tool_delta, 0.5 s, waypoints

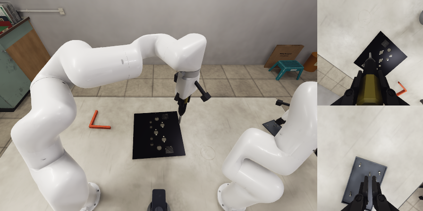R 724 739 527, -16 97 19, 77 0 63, 8. L 114 496 471, 0 100 0, -71 0 -70, 33. Camera 806, 0 75 66, 100 0 0

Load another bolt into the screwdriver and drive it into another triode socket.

R512500531500500501501 L500500499500500500467
